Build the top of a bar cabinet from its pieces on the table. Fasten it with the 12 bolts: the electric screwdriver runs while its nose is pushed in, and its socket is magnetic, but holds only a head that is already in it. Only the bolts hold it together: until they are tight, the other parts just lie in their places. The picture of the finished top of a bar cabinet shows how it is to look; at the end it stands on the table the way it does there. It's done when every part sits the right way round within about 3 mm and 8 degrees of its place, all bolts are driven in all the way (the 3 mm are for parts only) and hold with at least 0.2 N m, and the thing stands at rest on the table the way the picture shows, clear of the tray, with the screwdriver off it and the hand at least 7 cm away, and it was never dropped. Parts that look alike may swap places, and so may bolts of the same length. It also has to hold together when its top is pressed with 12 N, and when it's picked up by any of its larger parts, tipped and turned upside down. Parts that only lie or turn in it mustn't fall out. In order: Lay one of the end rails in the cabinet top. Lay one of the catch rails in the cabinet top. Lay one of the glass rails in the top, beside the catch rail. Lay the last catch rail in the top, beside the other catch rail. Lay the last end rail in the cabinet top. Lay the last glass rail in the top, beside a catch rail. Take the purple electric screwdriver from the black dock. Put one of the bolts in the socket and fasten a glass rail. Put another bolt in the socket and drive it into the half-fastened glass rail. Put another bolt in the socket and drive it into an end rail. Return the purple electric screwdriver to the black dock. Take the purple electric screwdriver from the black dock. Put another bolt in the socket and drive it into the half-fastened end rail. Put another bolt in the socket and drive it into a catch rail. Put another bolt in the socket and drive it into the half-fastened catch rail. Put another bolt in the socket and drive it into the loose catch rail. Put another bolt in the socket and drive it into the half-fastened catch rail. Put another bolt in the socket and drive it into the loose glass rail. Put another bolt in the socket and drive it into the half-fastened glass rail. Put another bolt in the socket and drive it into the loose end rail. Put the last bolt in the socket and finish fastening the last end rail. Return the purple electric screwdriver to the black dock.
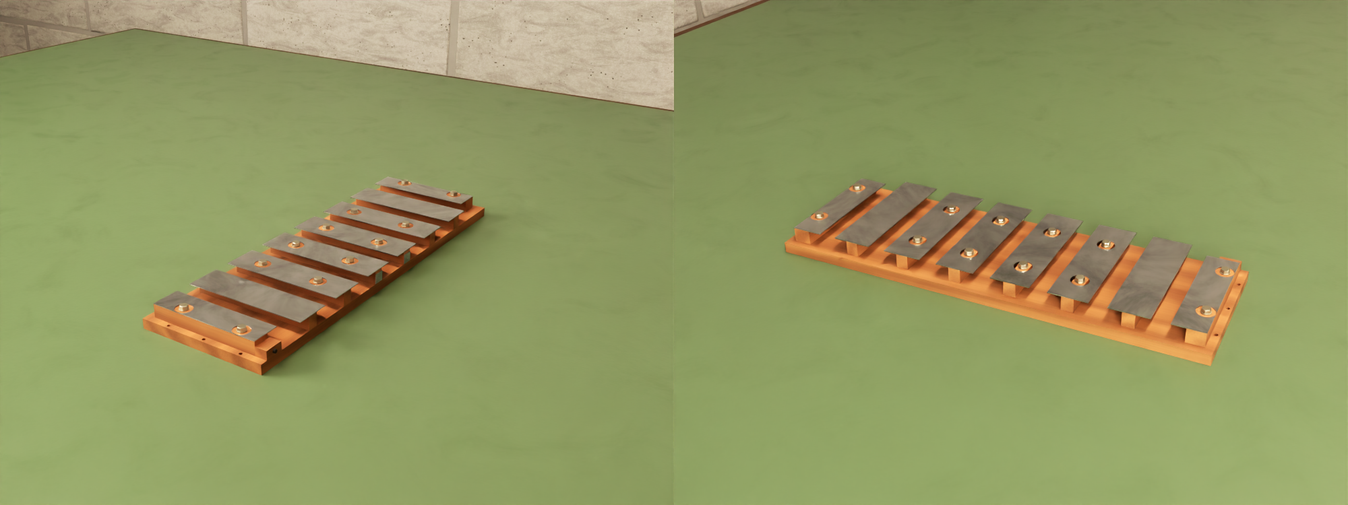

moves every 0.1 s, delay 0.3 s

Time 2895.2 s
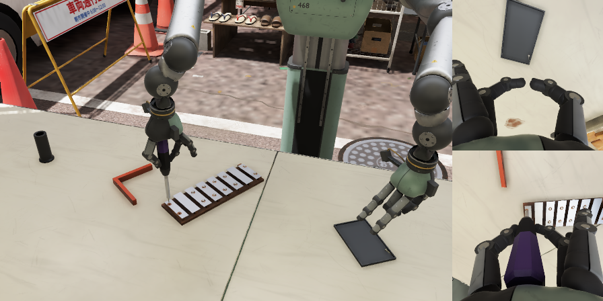C533 R459660477495599510575497566021t500479644i523587642m500517645r477578645e478561540 L601668436497600506589500545006t500513629i523399631m500489631r477397629e629574498

R501499502
R501499503
R501500503
R500501502
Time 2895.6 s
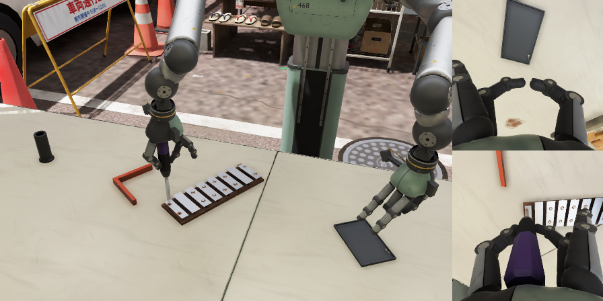C533 R459661477495599510575497566021t500479644i523587642m500517645r477578645e479562540 L601668436497600506589500545006t500513629i523399631m500489631r477397629e629574498

hold
R502500502
R502501502
R501502502
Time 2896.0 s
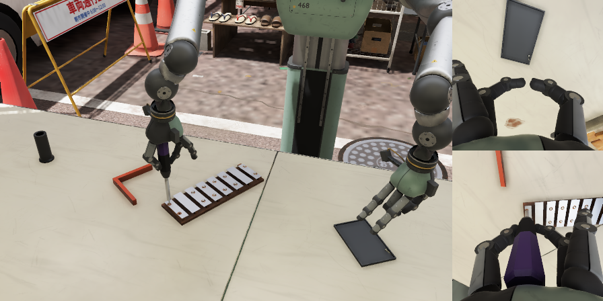C533 R459662477495599510575497566021t500479644i523587642m500517645r477578645e479563540 L601668436497600506589500545006t500513629i523399631m500489631r477397629e629574498

R501502502
R501502502e508513495
R501502502
R501502503
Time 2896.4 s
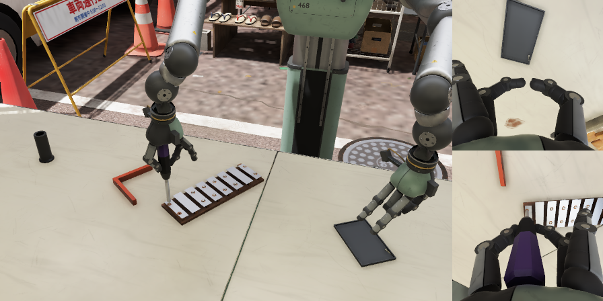C533 R459663476495599510575497566021t500479644i523587642m500517645r477578645e479564539 L601668436497600506589500545006t500513629i523399631m500489631r477397629e629574498

R501497503 L501498503
hold
hold
hold
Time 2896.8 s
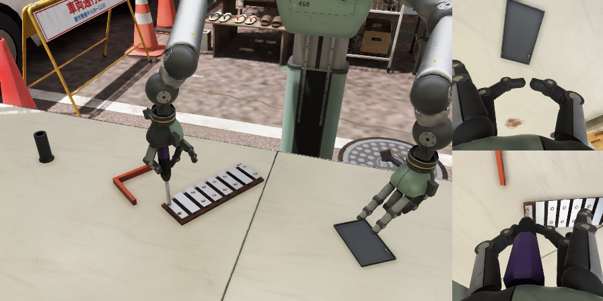C533 R460664476495599510575497566021t500479644i523587642m500517645r477578645e480566539 L602668436497600506589500545006t500513629i523399631m500489631r477397629e629574498

hold
Rt500524489
R501498503
hold
hold
